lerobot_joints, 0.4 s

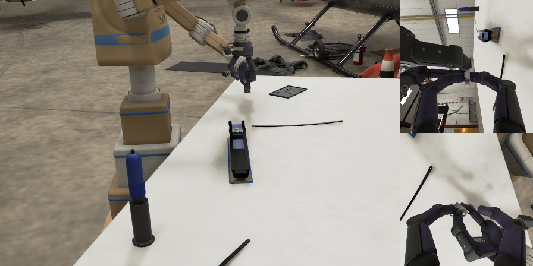R joints 106 11 -114 99 -67 11 48, 379 -133 131, 0 0 -100, -63 78 0, 38, tips 0 -27 130, 0 28 131. L joints 48 6 -78 58 -15 37 38, 398 -147 139, 0 -100 0, 0 0 -100, 1, tips 0 10 129, 0 -8 128. Torso joints 493. Base. Camera 228 -1688 558, -1 93 -37, 100 -1 -6
{"right_j1.pos": 105.9, "right_j2.pos": 10.8, "right_j3.pos": -114.2, "right_j4.pos": 98.6, "right_j5.pos": -67.2, "right_j6.pos": 10.7, "right_j7.pos": 48.1, "right_grip.pos": 30, "right_thumb_x.pos": 0.0, "right_thumb_y.pos": -26.8, "right_thumb_z.pos": 129.7, "right_index_x.pos": 0.0, "right_index_y.pos": 27.7, "right_index_z.pos": 130.9, "left_j1.pos": 47.7, "left_j2.pos": 5.6, "left_j3.pos": -77.7, "left_j4.pos": 58.1, "left_j5.pos": -15.3, "left_j6.pos": 36.6, "left_j7.pos": 38.4, "left_grip.pos": 1, "left_thumb_x.pos": 0.0, "left_thumb_y.pos": 9.7, "left_thumb_z.pos": 128.9, "left_index_x.pos": 0.0, "left_index_y.pos": -8.4, "left_index_z.pos": 128.3, "t1.pos": 493.2, "forward.pos": 0.0, "left.pos": 0.0, "turn_left.pos": 0.0}

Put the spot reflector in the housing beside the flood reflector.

{"right_j1.pos": 106.0, "right_j2.pos": 11.3, "right_j3.pos": -114.1, "right_j4.pos": 99.3, "right_j5.pos": -67.3, "right_j6.pos": 10.5, "right_j7.pos": 48.3, "right_grip.pos": 33, "right_thumb_x.pos": 0.0, "right_thumb_y.pos": -30.3, "right_thumb_z.pos": 130.6, "right_index_x.pos": 0.0, "right_index_y.pos": 27.8, "right_index_z.pos": 130.9, "left_j1.pos": 47.7, "left_j2.pos": 5.8, "left_j3.pos": -77.7, "left_j4.pos": 58.2, "left_j5.pos": -15.3, "left_j6.pos": 36.6, "left_j7.pos": 38.4, "left_grip.pos": 0, "left_thumb_x.pos": 0.0, "left_thumb_y.pos": 4.6, "left_thumb_z.pos": 126.1, "left_index_x.pos": 0.0, "left_index_y.pos": 1.4, "left_index_z.pos": 121.6, "t1.pos": 493.2, "forward.pos": 0.0, "left.pos": 0.1, "turn_left.pos": 0.0}
